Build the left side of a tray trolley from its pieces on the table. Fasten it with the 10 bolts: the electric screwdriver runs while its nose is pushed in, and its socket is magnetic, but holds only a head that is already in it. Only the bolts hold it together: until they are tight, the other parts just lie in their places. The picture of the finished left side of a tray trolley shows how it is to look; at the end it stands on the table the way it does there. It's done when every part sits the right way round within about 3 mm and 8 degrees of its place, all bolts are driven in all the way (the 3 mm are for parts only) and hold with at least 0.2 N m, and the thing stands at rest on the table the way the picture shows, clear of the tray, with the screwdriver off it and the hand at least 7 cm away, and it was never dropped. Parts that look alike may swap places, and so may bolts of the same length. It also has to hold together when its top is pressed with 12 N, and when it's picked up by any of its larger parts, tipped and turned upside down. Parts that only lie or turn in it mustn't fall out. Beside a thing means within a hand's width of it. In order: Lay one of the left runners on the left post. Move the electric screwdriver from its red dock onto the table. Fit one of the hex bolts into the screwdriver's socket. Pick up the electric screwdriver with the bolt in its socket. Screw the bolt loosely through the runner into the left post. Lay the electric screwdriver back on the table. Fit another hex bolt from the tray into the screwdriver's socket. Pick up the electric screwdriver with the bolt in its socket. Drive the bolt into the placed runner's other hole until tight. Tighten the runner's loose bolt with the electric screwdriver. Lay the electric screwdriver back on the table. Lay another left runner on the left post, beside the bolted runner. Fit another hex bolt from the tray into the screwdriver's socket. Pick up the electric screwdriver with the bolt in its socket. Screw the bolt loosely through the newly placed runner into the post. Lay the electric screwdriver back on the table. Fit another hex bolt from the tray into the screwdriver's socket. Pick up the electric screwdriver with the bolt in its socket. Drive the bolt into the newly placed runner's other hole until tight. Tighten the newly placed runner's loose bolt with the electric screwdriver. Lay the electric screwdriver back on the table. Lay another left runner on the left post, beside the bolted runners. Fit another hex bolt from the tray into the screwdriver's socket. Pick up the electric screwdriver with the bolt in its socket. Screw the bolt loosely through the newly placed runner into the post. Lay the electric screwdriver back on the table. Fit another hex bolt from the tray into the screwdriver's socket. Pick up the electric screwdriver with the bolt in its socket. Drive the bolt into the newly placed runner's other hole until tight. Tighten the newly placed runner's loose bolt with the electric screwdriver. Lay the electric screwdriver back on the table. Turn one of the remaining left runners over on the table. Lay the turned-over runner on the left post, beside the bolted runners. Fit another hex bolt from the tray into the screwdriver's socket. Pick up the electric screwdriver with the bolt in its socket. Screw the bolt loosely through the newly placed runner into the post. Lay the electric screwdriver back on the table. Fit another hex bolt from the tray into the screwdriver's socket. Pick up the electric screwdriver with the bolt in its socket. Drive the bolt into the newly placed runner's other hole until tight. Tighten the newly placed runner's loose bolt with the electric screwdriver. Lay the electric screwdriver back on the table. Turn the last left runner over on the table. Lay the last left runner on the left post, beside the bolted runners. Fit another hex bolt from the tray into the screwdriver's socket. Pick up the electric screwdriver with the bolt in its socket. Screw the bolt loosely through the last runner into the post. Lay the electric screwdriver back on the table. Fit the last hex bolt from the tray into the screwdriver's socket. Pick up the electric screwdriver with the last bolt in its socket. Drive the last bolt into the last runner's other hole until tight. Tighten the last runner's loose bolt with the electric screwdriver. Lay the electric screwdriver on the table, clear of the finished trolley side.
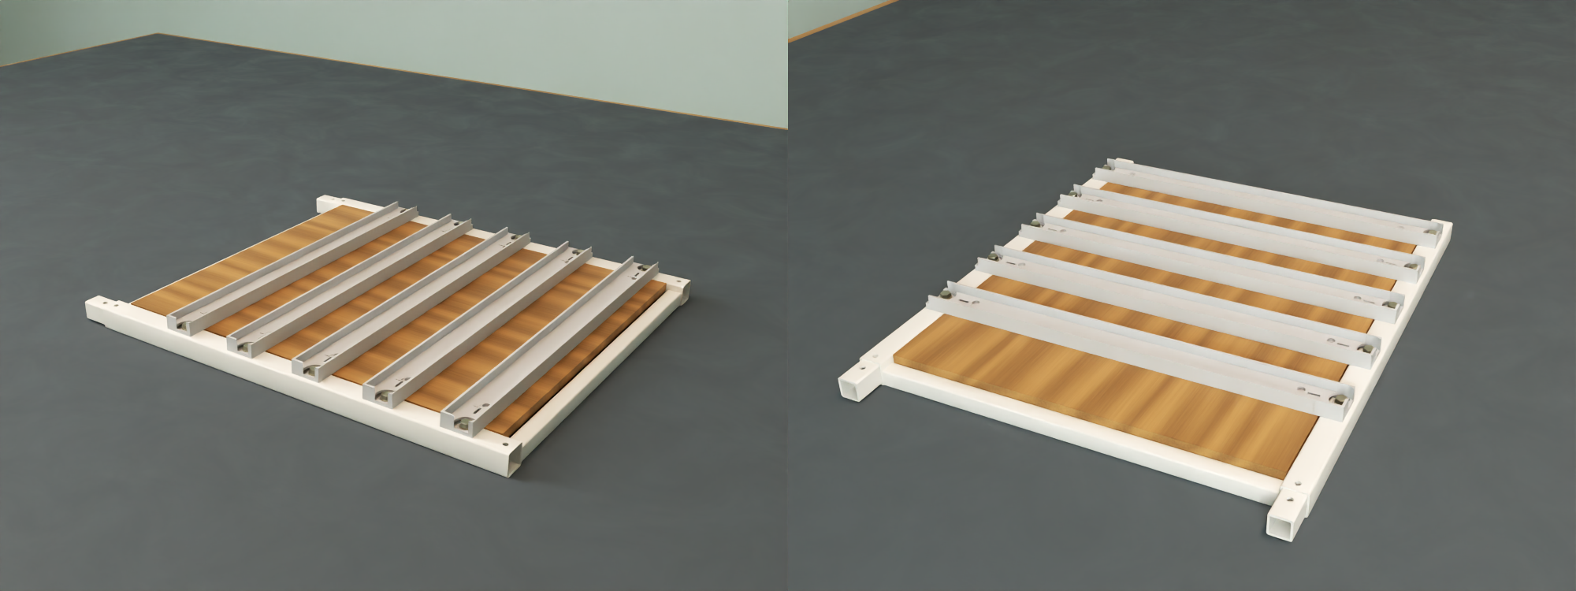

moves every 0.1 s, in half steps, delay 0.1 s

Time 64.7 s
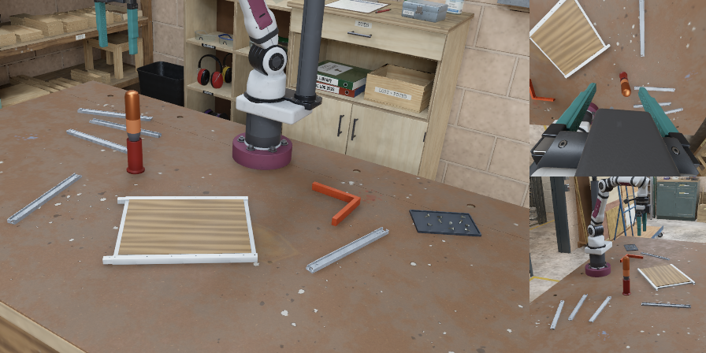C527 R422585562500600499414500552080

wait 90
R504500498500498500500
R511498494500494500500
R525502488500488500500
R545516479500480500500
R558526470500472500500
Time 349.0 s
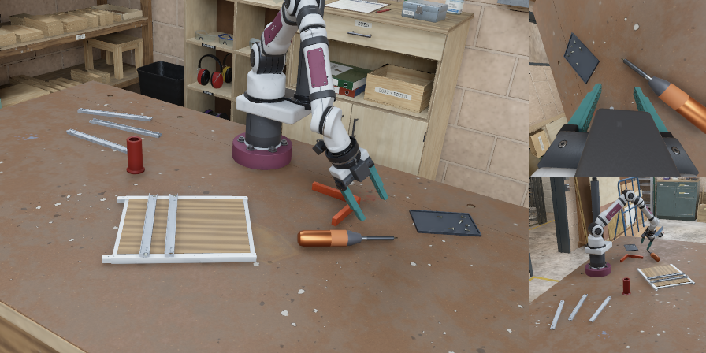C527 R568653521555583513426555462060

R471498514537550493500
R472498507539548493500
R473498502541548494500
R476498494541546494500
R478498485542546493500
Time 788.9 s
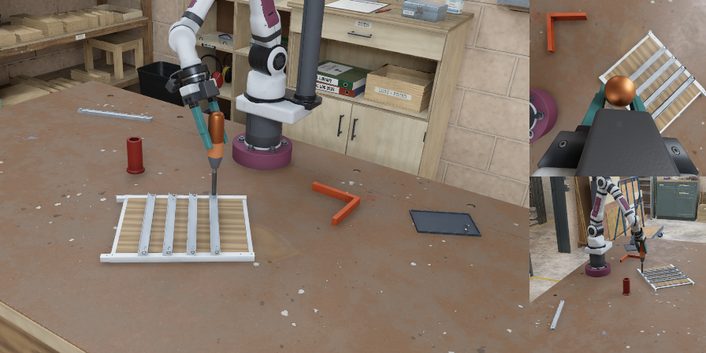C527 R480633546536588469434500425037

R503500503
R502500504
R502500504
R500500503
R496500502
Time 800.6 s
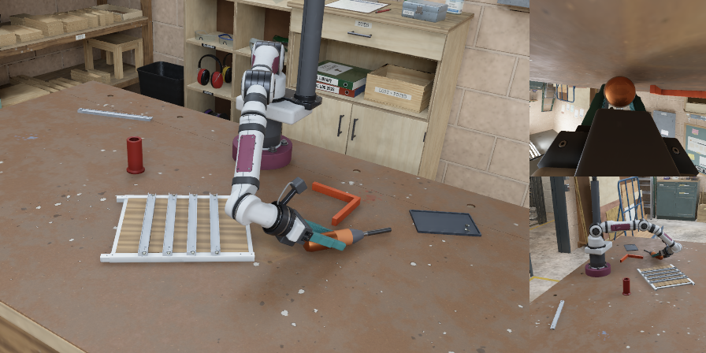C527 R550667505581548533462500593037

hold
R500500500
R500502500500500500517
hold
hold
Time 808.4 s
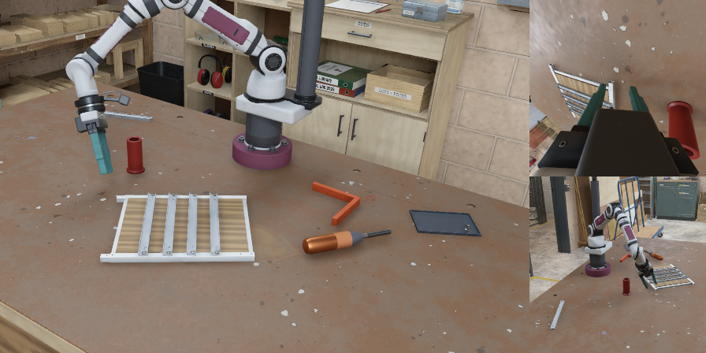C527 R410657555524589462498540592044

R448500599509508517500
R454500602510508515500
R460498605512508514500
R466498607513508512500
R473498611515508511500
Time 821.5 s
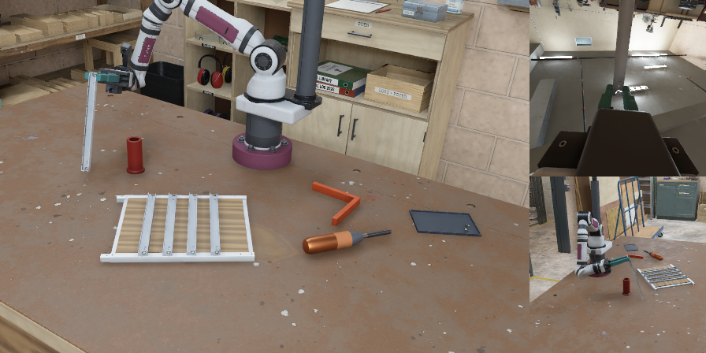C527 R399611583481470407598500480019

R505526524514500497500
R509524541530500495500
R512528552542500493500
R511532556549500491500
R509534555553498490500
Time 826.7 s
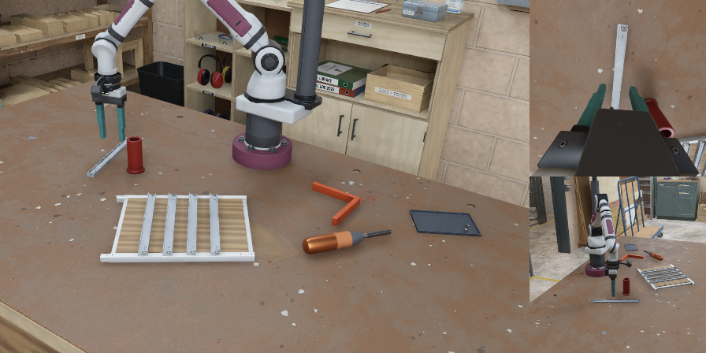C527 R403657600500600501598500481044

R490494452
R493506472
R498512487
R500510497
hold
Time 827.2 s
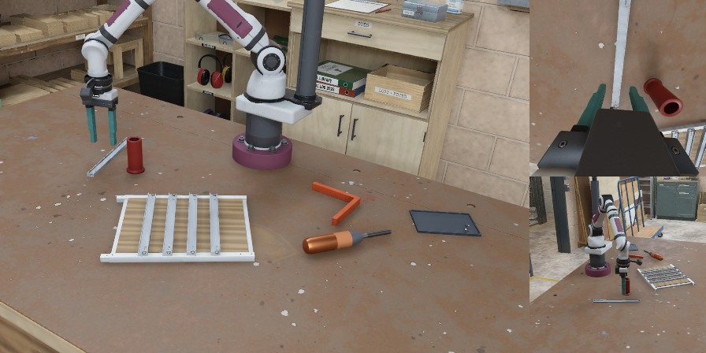C527 R401657591500600501598500481044

hold
hold
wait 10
R500502500500500500490
R501514501
R502526504
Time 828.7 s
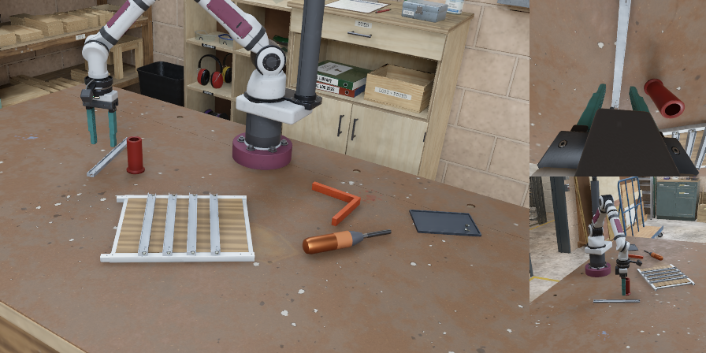C527 R401658591500600500598500481042

R502534504
R502540504
R502540504
R502534504
R501524501
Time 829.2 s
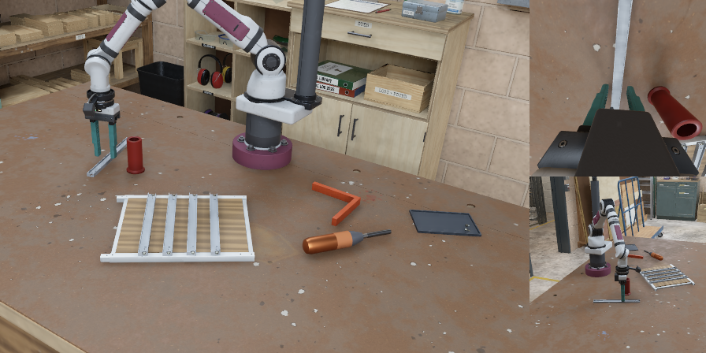C527 R401668593500600501598500481034

R500516500
R500510500
R500506500
hold
hold
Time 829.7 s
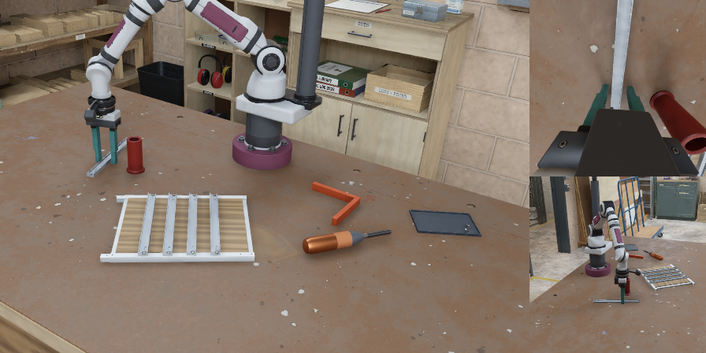C527 R401671593500600500598500481034

R499500499500500500466
hold
R500500500
hold
hold
hold
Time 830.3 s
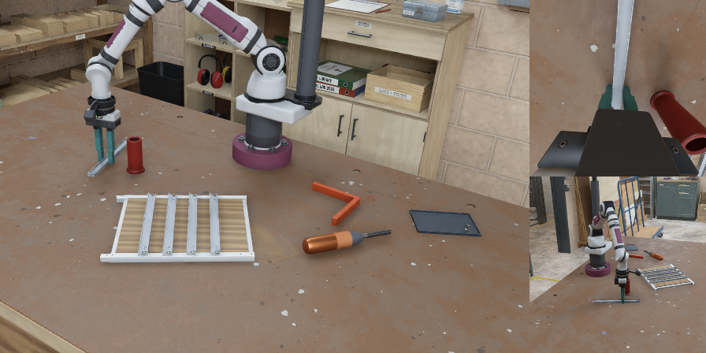C527 R401671593500600500598500481018

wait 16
R500494500
R500484500
R502476486500498500500
R506472464
R506474438500498500500
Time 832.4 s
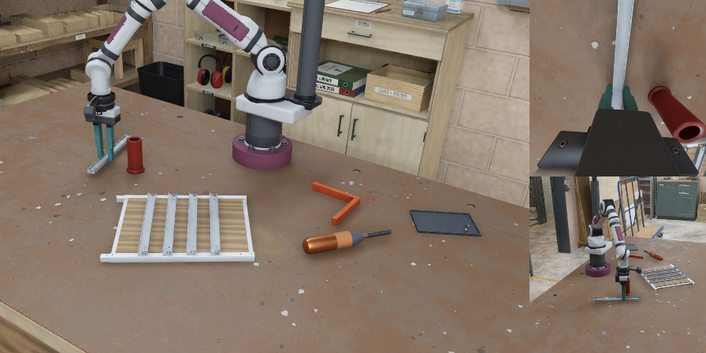C527 R402666589500600501598500482018

R504482414500496500500
R501490400499494499500
R496496395499494499500
R492498397
R494498398497496500500
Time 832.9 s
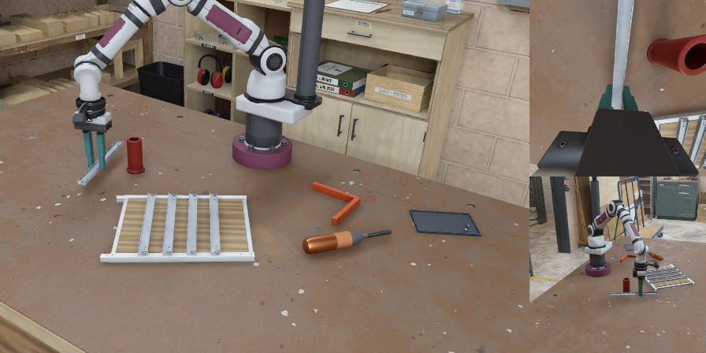C527 R401663564500600502599500485018

R498498400497494500500
R502498401499494501500
R509498402499494501500
R516496400497494500500
R526496401497494500500
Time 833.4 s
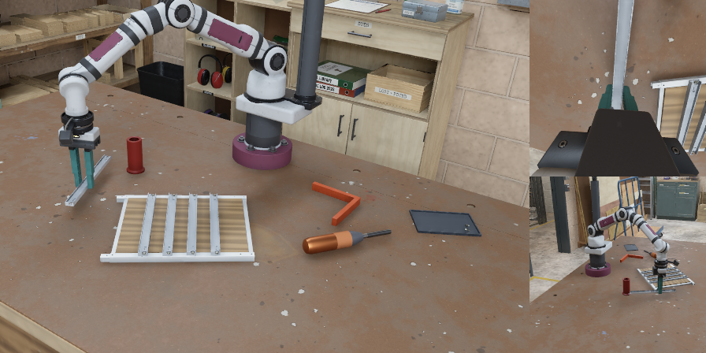C527 R403662537500600502600500491018

R535498404497494500500
R549498409497494500500
R562498416497494500500
R574496427497492500500
R583496440497492500500
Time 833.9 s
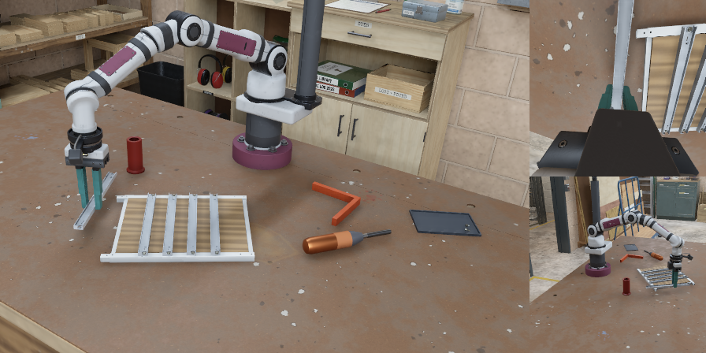C527 R418661514500600501600500497018

R592494454499494499500
R596494467501494499500
R598494479501494499500
R600494489500494497500
R599494499500494497500
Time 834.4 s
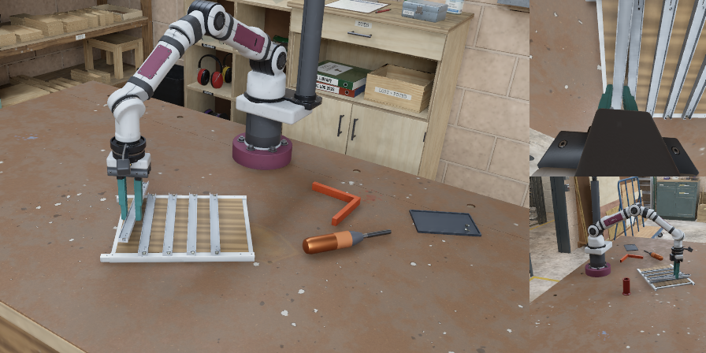C527 R443660506499600500600501503018

R599494508
R600494516501496499500
R601492520501494499500
R600492522501494499500
R600494522500494497500
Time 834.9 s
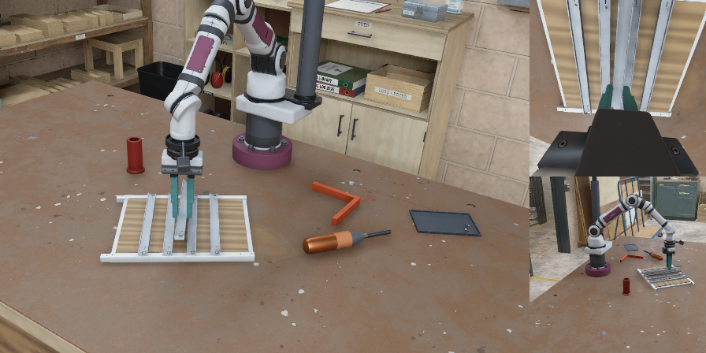C527 R470658509498600500600502507018

R597496519
R591496517503496497500
R578500510503496497500
R561506502
R538510500
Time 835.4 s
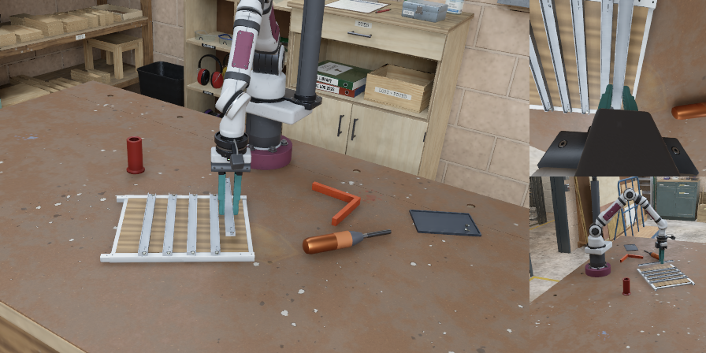C527 R492658512499600501599501511018

R518512501
R504510501500498500500
R500506500500498500500
hold
hold
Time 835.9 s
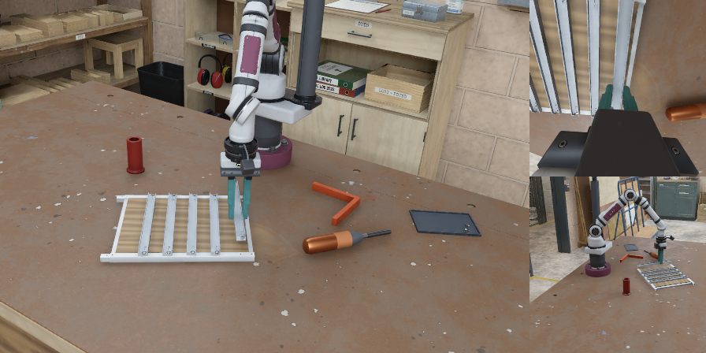C527 R494660513500600501599500512018

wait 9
R500502500
R500508497
R500516494
R501520493
R501520493
R500520494
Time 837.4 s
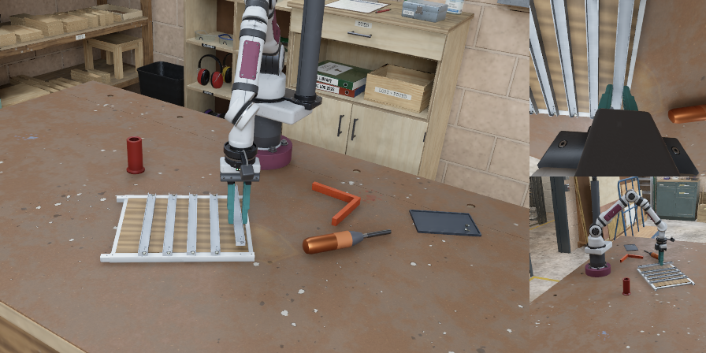C527 R494663511500600501599500512018

R500518494
R500512497
R500506500
R500504500
hold
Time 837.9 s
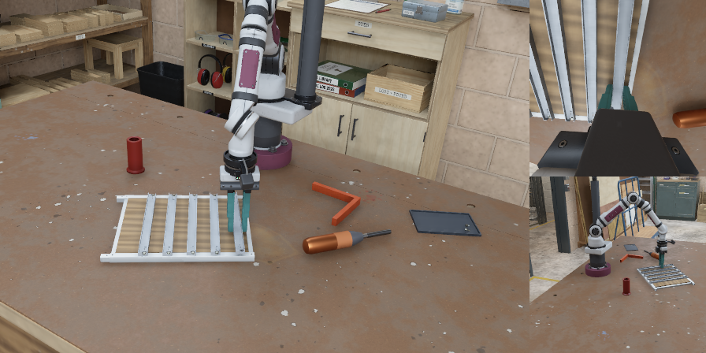C527 R494667511500600501599500512018

R500502500
R500500500500502500515
R500500500500502500512
hold
hold
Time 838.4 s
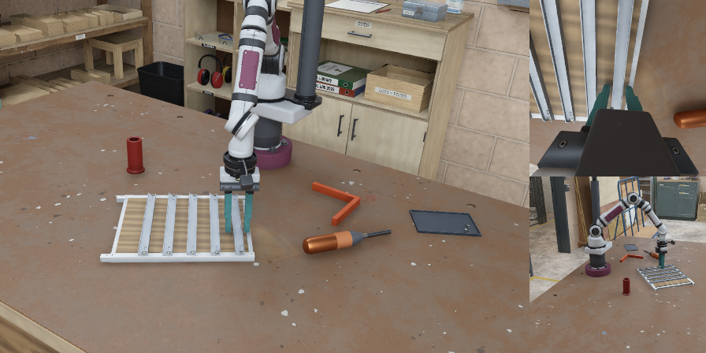C527 R494667511500600501599500511030

hold
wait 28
R500496500
R500486500
R504472498500494500500
R513454495500482500500
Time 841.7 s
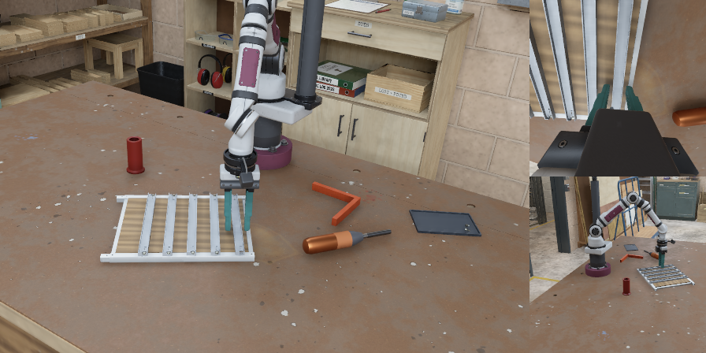C527 R495664510500600501599500512030

R525446488500468500500
R542454482500454500500
R554468477500444500500
R561480478500438500500
R563490479500438500500
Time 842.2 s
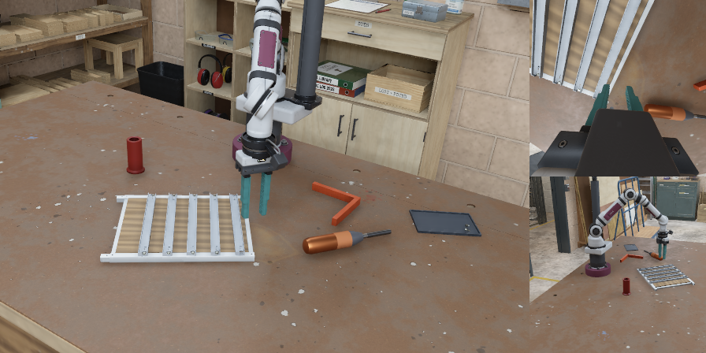C527 R506653506499600500585501553030

R563494482499438499500
R562496484500438497500
R560498485500438497500
R559500487499438499488
R558500491499438499500
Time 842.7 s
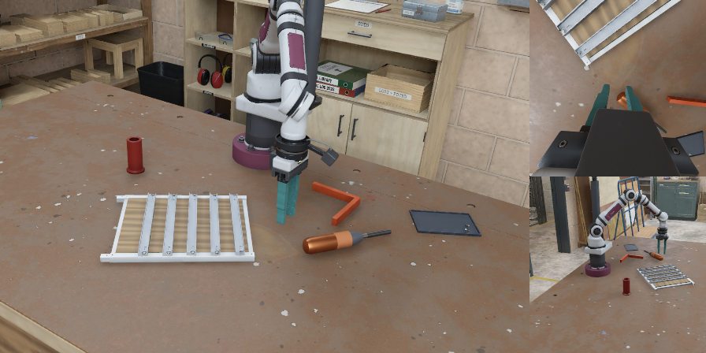C527 R523652501499600499541501591028

R558498491500438500500
R556500492500438500500
R556500495499438499500
R558500497499438499500
R558500499499438499500
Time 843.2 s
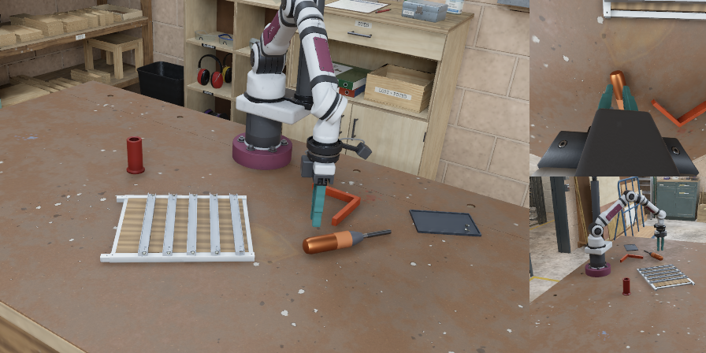C527 R538652499499600498484502599018

R557500501500438500500
R555500499500438500500
R555502502499438499500
R555502505499438499500
R554498504500438500500
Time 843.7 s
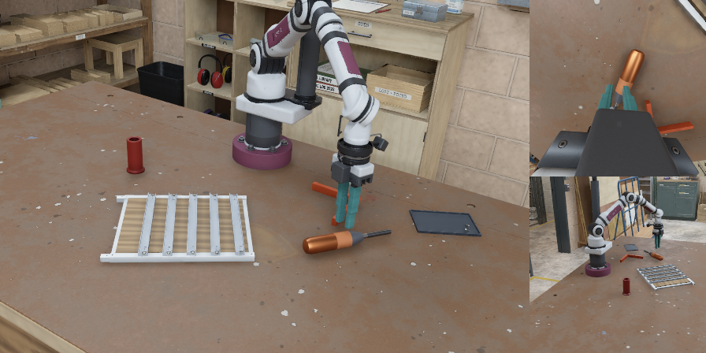C527 R553652500500600497432502574018

R554498504500436500500
R554500507499438499500
R554500509499438499500
R554500512500438500500
R554500512500438500500
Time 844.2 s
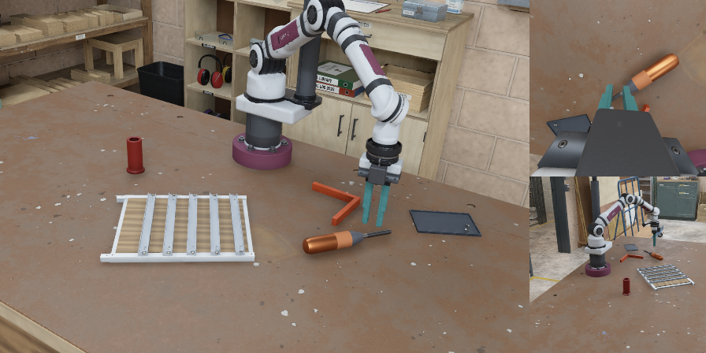C527 R568652502501600497403502523018

R554500512499438499500
R553502514499438499500
R553502516499438501500
R554500518499438501500
R554500518499438499500
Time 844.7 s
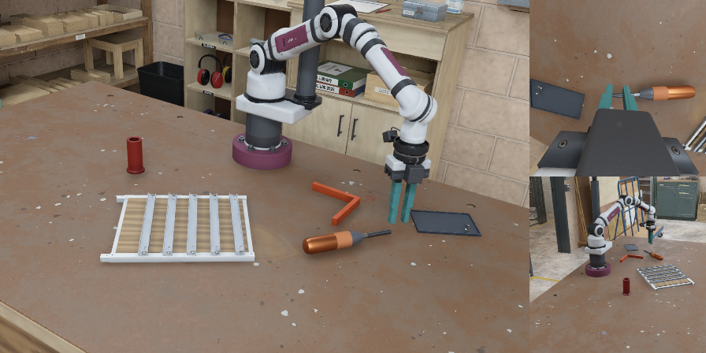C527 R583652506502600497406500466018

R554500518499438499500
R555500521500438500500
R555500524499438501500
R555498524497438500500
R553500525499438499500
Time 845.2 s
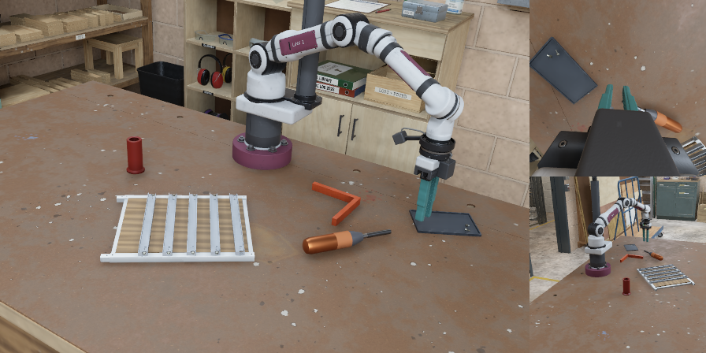C527 R598652512502600497440499420018

R553502528499440499500
R555502529499440499500
R556500531497438500500
R556502533497438500500
R556504536500440500500
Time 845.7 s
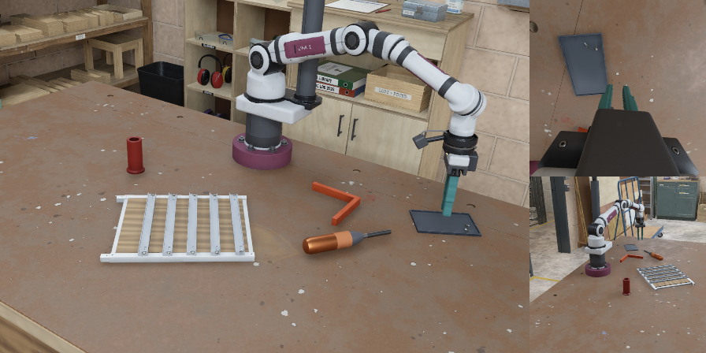C527 R612653521504600497494497400018

R557506539500440500500
R557508542497440500500
R555514543497442500500
R554522542499444499500
R548532536499450499500
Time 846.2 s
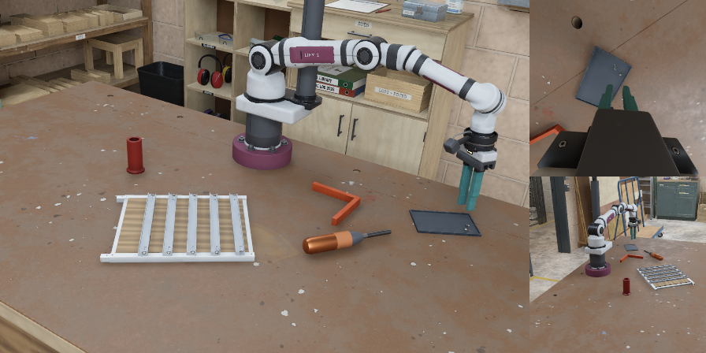C527 R627656532504600498547496412018

R535540527499462499500
R520538516500476500500
R510528507500488500500
R503518500500494497500
R501508499
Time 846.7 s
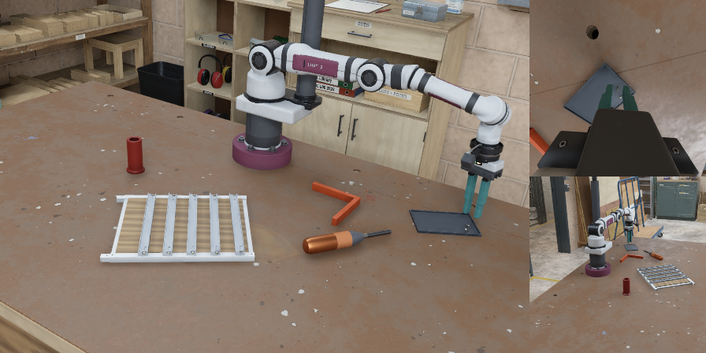C527 R632664536504600498565496424018

hold
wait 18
R499502499500502500494
R497506497500508500500
R496510493500516500500
R493512490500522500500
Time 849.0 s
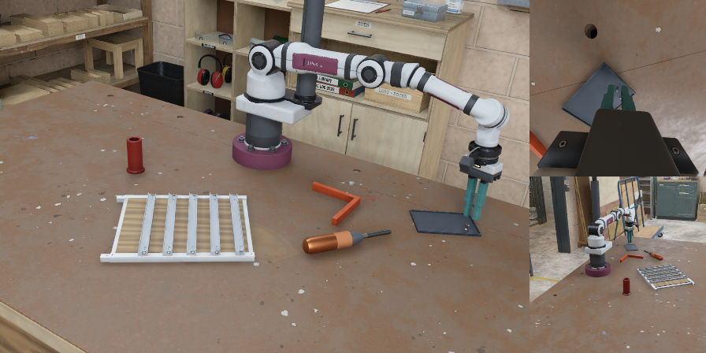C527 R631665536505600498562495421012

R490514490500520500500
R494516495500512500500
R499514499
R500510500
R500508500
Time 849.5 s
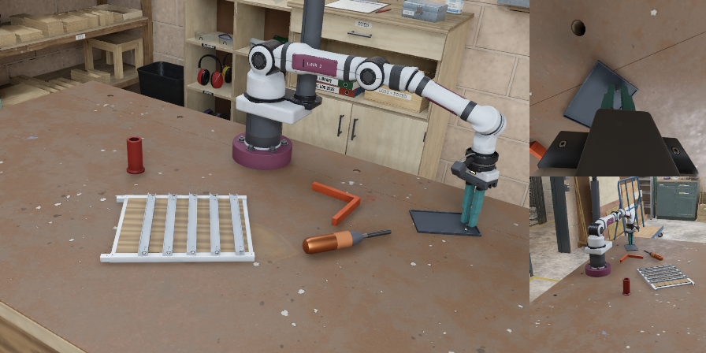C527 R630669534505600497552495415012

R500506500
hold
hold
R500500500500500500488
hold
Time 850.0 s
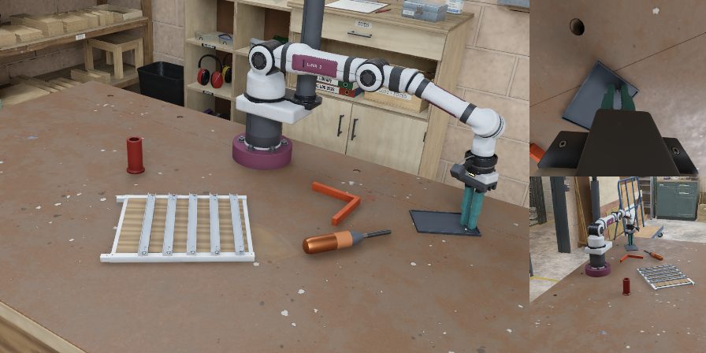C527 R630670534505600497552495415012

hold
hold
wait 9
R499498501501500501500
R497496503
R493498507504500504500
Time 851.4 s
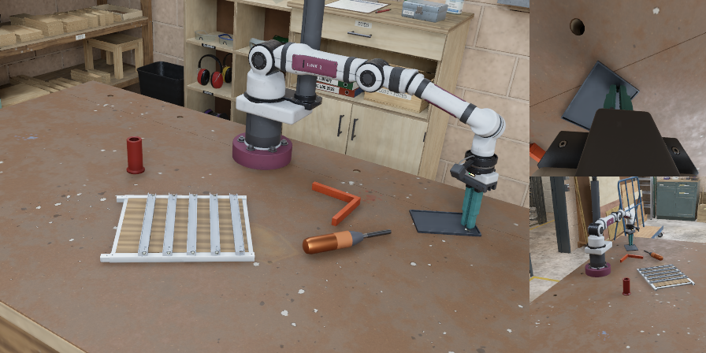C527 R630670535504600498552496415006

R488500513504500507500
R489502512504500507500
R495504506
hold
R500502500500500500514
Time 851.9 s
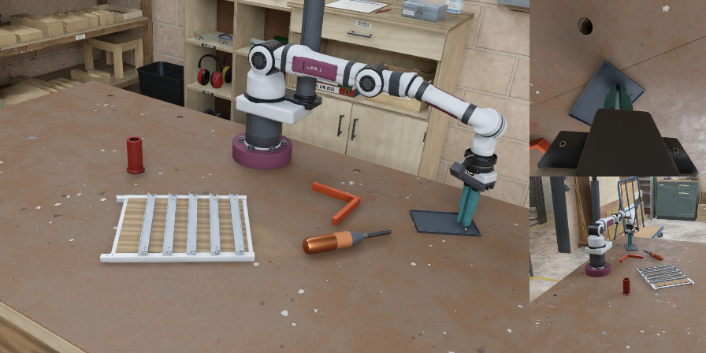C527 R628670537500600501552501415006

R500502500500500500506
hold
hold
hold
hold
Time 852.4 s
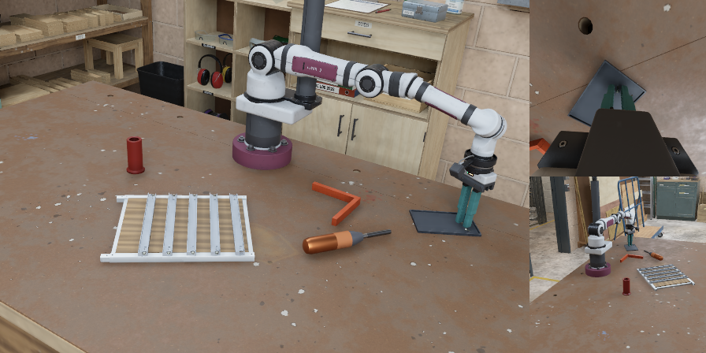C527 R628670537500600501552501415012

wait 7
R503500503
R507500504499500499500
R509500505
R509498505500500497500
R507500504
hold
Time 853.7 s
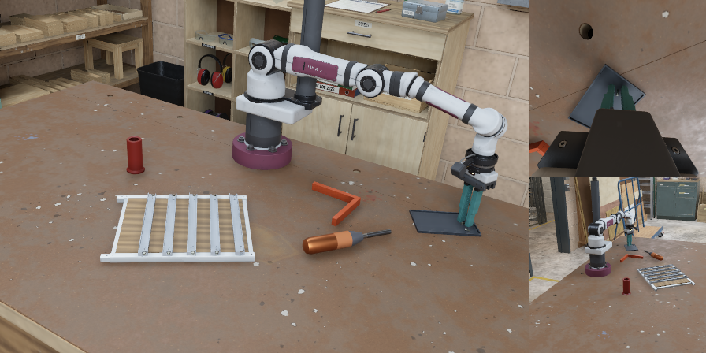C527 R630670538501600500552500415012

R503500500
hold
R500500500500500500488
hold
hold
